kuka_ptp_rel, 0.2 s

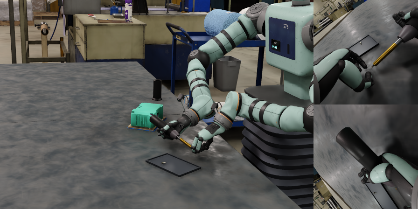R joints 61 19 -88 82 1 -64 -77, 556 60 60, 85 50 19, 28 -10 -96, 0, tips 14 55 94, 19 40 104, 4 33 103. L joints 32 43 -57 115 31 -97 135, 449 156 9, 17 -22 -96, -87 -50 -4, 5, tips 15 -27 90, 15 -52 92, 5 -36 62. Torso joints 248. Base. Camera 944 1467 566, -25 -93 -27, -97 25 3

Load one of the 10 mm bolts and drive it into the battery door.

R: PTP_REL {A1 0.04, A2 0.50, A3 0.01, A4 0.65, A5 0.20, A6 -0.33, A7 -0.25}
L: GRIP(4.6)
